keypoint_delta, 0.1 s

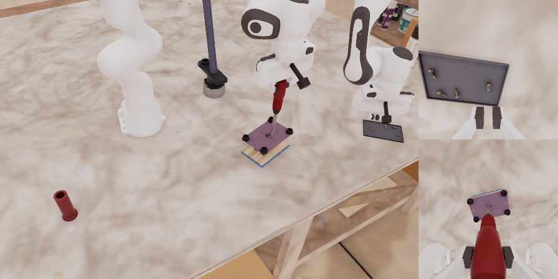R 225 645 903, 0 100 0, -88 0 -48, 37. L 647 884 1031, 0 100 0, -99 0 13, 11. Camera 1705, 0 70 72, 100 0 0

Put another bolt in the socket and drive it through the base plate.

R500500500491500495509500505 L500500500
